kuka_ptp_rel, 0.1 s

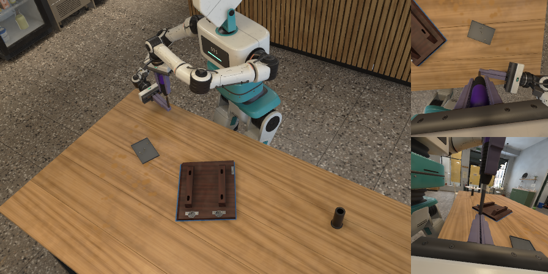R joints 23 57 -46 92 -35 68 -103, 376 -132 139, -9 99 -14, 100 9 0, 1. L joints 100 -8 -82 79 -81 98 -69, 375 -122 267, 0 0 -100, 37 -93 0, 31. Torso joints 362. Base. Camera 974 1223 1479, -34 -59 -74, -80 59 -10

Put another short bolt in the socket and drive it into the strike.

R: PTP_REL {A1 0.05, A2 0.00, A3 -0.04, A4 -0.04, A5 -0.09, A6 0.04, A7 0.02}
R: GRIP(16.1)
L: GRIP(23.6)
